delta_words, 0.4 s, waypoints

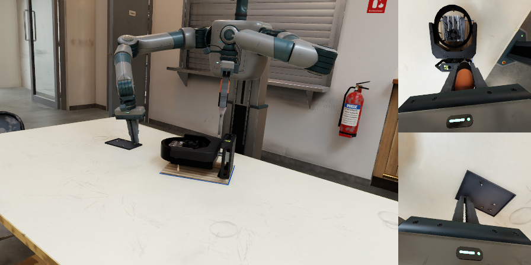R -267 455 1457, 16 98 14, -97 13 21, 6. L 110 207 1243, -1 100 1, 7 -1 100, 35. Base. Camera 475, 2 26 97, 100 -8 0

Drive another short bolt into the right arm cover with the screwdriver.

R left 2 near 10 open 1 L right 0 close 10 B500500500
